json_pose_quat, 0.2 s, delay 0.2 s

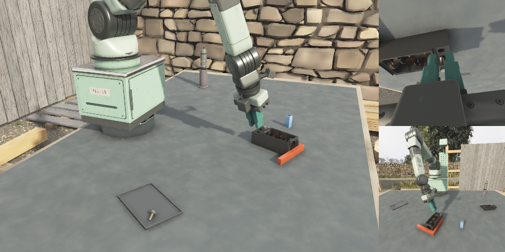R 460 27 80, 15 36 -92, -92 39 1, 14. Camera 638 -919 476, -36 84 -40, 92 39 -1
{"arm": {"position": [0.460, 0.027, 0.080], "rotation": [0.164, -0.539, 0.818, 0.113], "gripper": 0.014}}

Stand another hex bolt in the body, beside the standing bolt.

{"arm": {"position": [0.460, 0.028, 0.071], "rotation": [0.166, -0.539, 0.818, 0.114], "gripper": 0.009}}
